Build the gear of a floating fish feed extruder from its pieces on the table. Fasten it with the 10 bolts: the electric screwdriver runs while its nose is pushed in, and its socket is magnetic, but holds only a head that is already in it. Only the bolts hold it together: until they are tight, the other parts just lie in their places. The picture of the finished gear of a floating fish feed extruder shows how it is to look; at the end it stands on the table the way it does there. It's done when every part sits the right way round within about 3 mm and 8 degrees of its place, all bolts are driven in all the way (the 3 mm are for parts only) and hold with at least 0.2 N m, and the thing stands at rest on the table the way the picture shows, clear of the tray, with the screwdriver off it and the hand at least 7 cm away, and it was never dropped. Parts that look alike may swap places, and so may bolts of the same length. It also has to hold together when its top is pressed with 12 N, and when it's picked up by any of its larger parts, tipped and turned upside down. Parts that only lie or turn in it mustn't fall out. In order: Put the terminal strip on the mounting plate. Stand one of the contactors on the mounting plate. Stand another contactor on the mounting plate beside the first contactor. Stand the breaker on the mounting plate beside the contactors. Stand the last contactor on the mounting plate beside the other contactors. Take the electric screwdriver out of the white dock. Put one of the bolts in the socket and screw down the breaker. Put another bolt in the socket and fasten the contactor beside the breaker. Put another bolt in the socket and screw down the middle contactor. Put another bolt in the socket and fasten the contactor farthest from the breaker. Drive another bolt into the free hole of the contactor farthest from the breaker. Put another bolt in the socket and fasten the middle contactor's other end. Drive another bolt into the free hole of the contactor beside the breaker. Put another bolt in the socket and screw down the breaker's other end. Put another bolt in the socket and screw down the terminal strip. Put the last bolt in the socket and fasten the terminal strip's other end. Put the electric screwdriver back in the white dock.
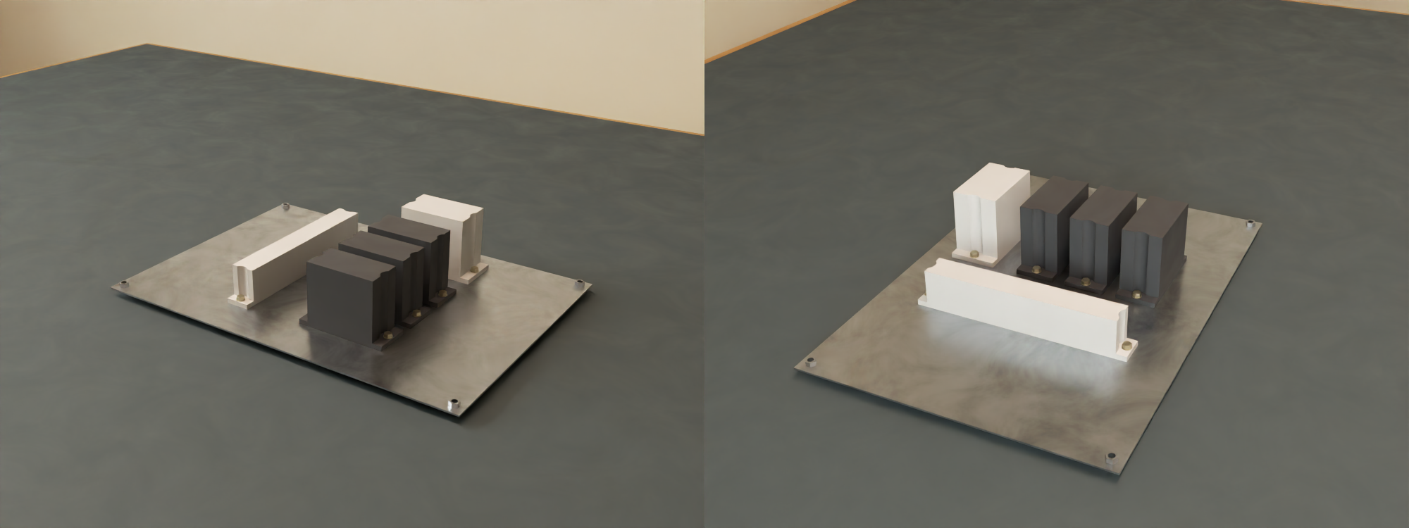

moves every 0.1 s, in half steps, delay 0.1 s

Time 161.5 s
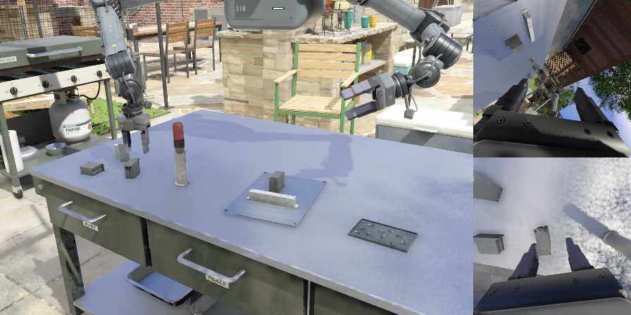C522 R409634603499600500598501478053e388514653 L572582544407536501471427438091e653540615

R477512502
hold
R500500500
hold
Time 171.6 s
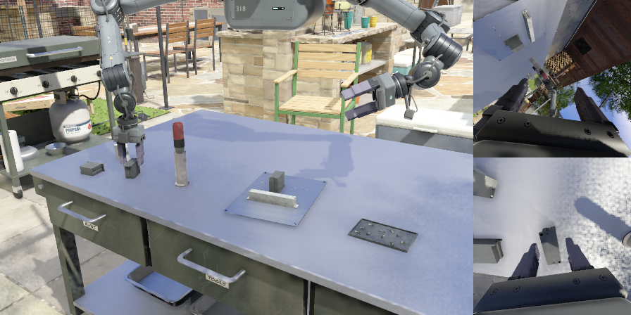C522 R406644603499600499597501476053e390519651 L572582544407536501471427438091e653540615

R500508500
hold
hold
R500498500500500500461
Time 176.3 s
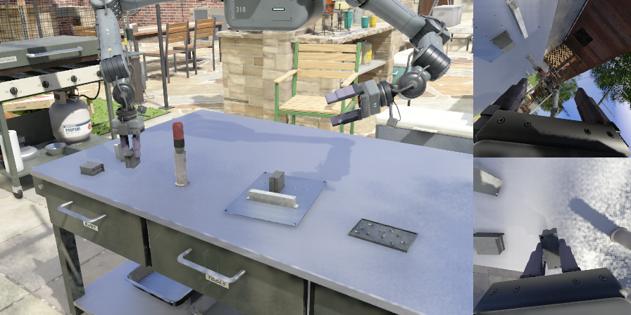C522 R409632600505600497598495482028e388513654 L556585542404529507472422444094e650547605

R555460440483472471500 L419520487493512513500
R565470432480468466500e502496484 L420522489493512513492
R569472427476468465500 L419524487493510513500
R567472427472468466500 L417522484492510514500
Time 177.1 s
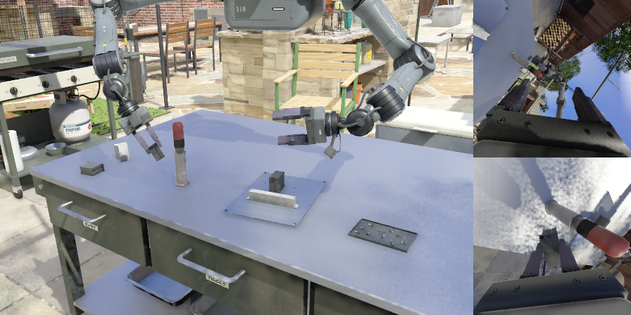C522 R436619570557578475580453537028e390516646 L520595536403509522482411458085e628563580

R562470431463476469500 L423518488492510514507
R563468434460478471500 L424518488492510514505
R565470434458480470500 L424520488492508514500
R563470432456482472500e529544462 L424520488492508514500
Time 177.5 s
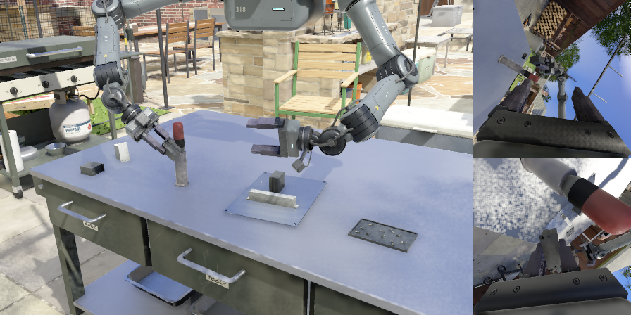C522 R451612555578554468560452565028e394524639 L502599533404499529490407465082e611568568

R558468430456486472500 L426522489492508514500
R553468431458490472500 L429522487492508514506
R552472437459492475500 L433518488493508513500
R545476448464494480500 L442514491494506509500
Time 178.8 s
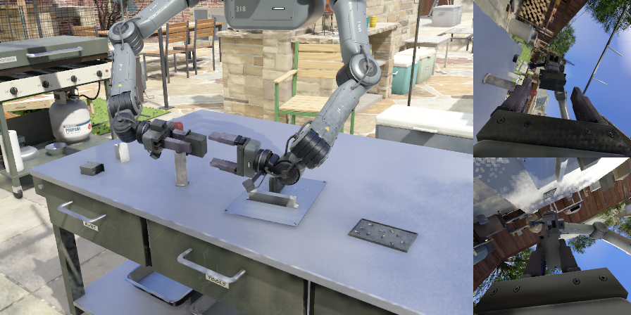C522 R468603534591513462540475588028e408541627 L480605530408487538502404472078e582563551

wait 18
L493498502
L484496506
L475496508
L470496511
L470496511
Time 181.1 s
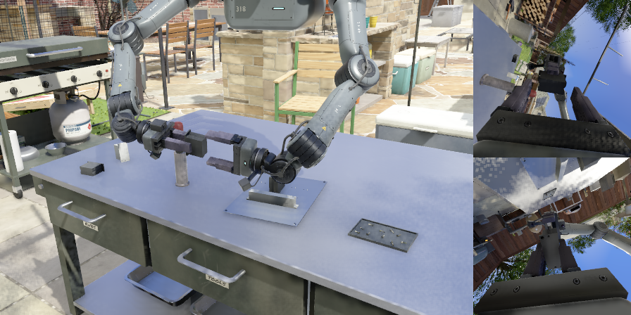C522 R468603534591513462540475588028e408541627 L476604531408487538502404472078e579564552

L475496510
L482496506
L491498504
hold
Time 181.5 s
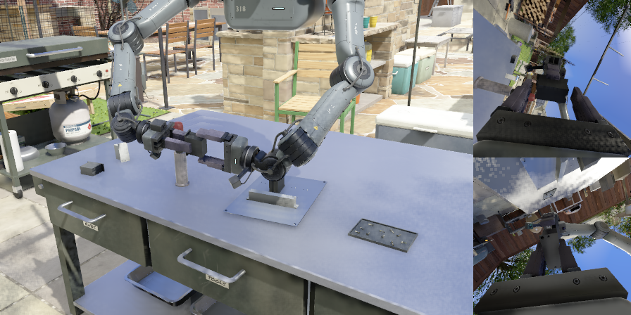C522 R468603534591513462540475588028e408541627 L471603533408487538502404472078e577564553

hold
L501500498500500500463
hold
hold
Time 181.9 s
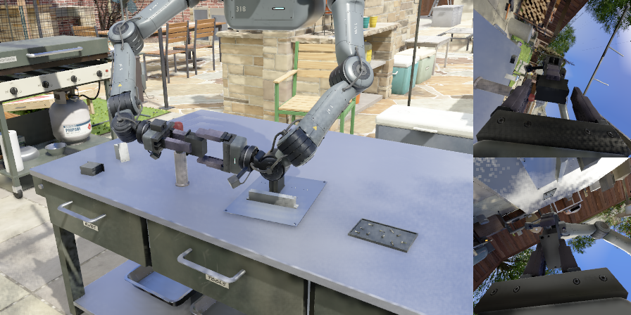C522 R468603534591513462540475588028e408541627 L471603533408487538502404472078e577564553

hold
hold
L500498500
hold
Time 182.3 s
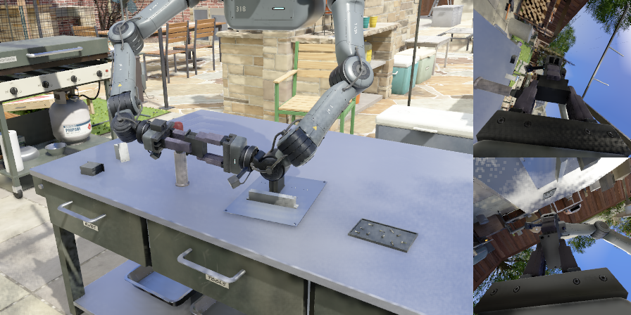C522 R468603534592513462540475588028e408541627 L471603533408487538502404472055e577564553

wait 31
R500500500499500502520
hold
hold
hold
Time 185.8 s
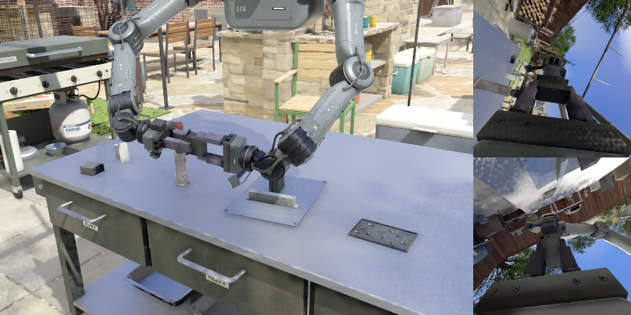C522 R468603534591513462540475588041e408541627 L471603533408487538502404472055e577564553

hold
R489498503
R475496510
R456488517498500501500
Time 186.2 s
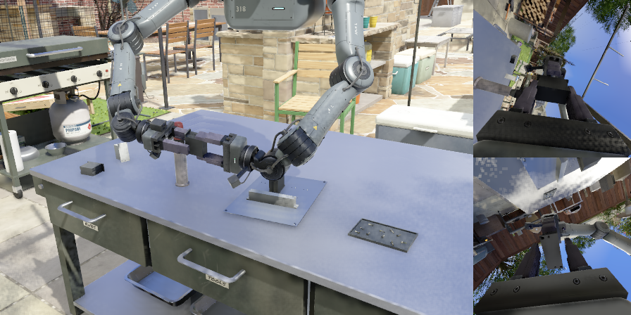C522 R466603535591513462540475588048e407540628 L472603533408487538502404472055e577564553

R445478521491502502500
R470462503474508505500
R521446477455514513500
R553440462445518519500e487488509
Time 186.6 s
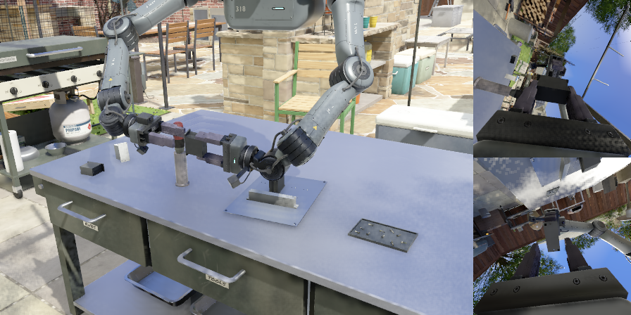C522 R459596536589511456545490589048e402537634 L471603533408487538502404472055e577564553

R561438458445520521500
R556438459449520522500
R550444461453520523500
R539458469462516519500
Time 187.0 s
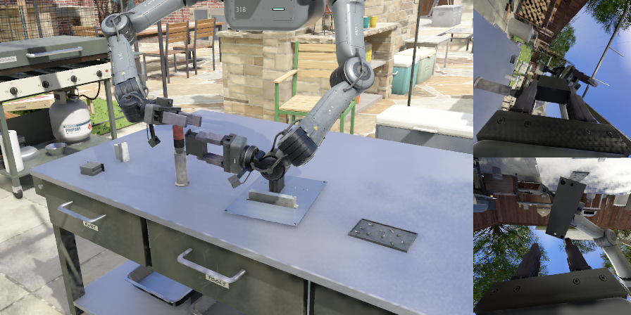C522 R472582528580504441555533577048e401535633 L471603533408487538502404472055e578565553

R526470480476512512500
R513482489488506507500
R503492495495502503500
hold
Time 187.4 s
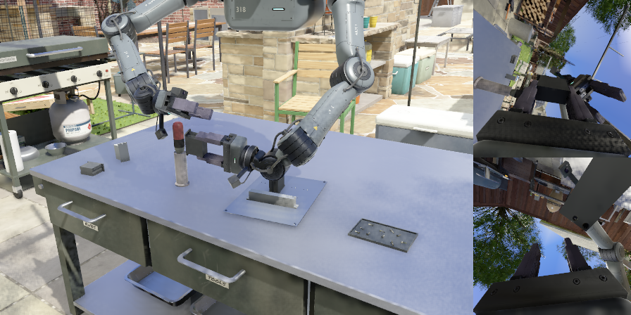C522 R477576524576500434557550566048e402535632 L471603533408487538502404472055e578565553

hold
hold
hold
L500500500
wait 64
L502500501
L513502497e500498500
L527506493496500499500
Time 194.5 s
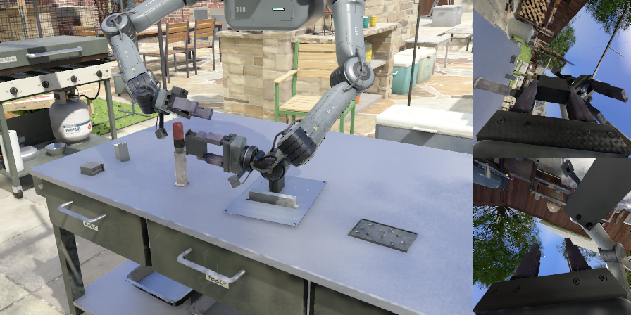C522 R477576523575500434557550566048e402535632 L472603533408487538502404472055e578565553

L542512497483498495500
L557518505466498489500
L556522515455500484500
L544522520447502480500
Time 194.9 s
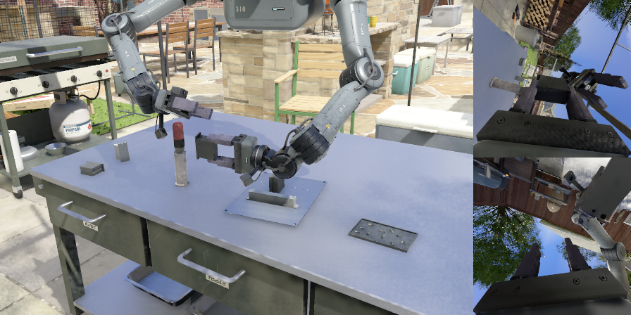C522 R477576523575500434557550566048e402535632 L482607533408500538496401491055e592565556

R498500499 L539522523445506479500
L542522521445510481500
L546522522447512480500
L547522525447514480500
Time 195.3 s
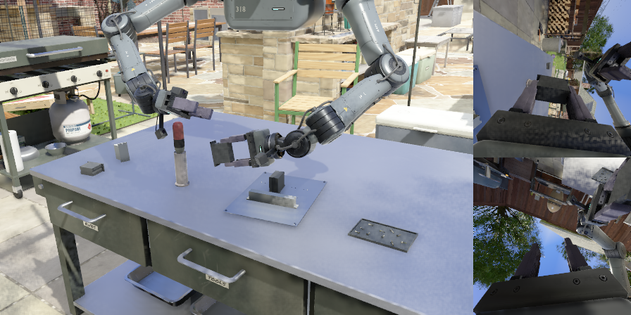C522 R477577523575500434557550566048e402535632 L492612538412531536482407533055e608562557

L547522527449518480500
L547524527450522478500
L547522525452526477500
L546518522455528476500
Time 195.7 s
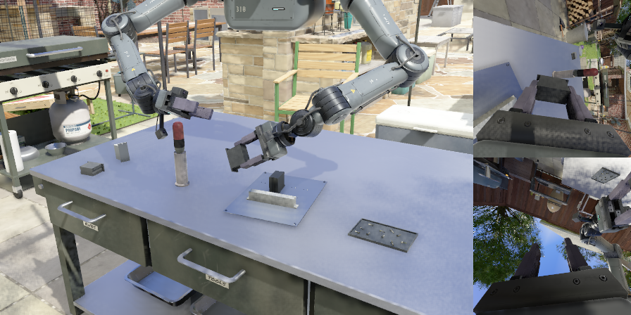C522 R477577523575500434557550566048e402535632 L502617544425558531476432569055e618555556

L546518521455530476500
L548518521457532474500e511484490
L548518523462534473500
L548520523463536474500
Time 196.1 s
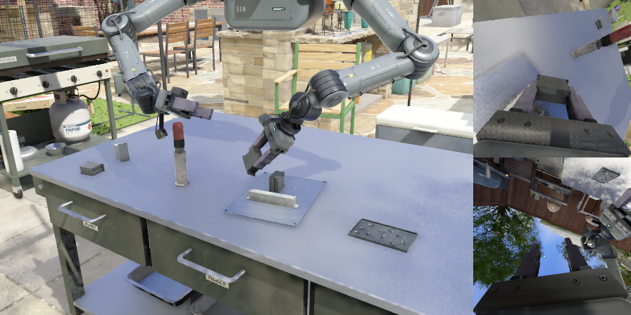C522 R477577523575500434557550566048e402536632 L513621548445580523486464592055e620551553

L548518523466538472500
L549516525469540469500
L550514523471542470500
L550514522473542468500e465496474
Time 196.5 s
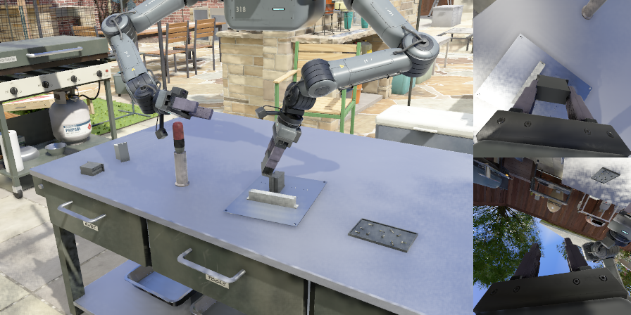C522 R477577523575500434557550566048e402535632 L524625553469594512510490599055e617549550

L549516519478540467500e454488463
L543514518483538469500e449484460
L534510511488528476500e455484465
L525508507492518483500e465486474
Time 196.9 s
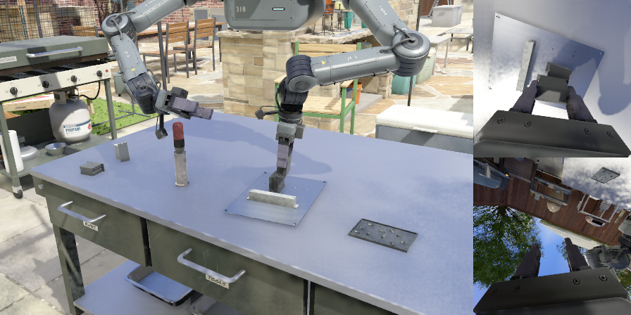C522 R477576523575500434557550566048e402535632 L534628557494600502539501592055e608546542

L515504504496510491500
hold
hold
hold
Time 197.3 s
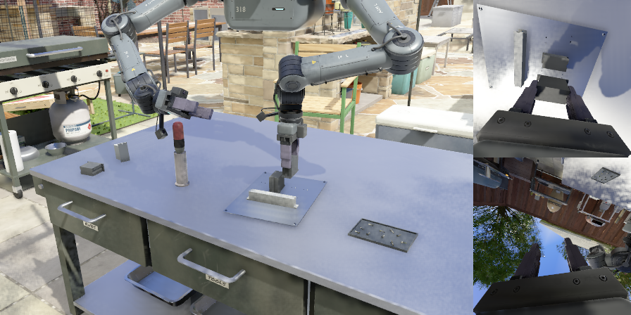C522 R477577523575500434557550566048e402535632 L537628558499600499545501589055e606545541

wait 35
L500500500
L498508501e499496498
L498520501499498502500
L498534499e501498498
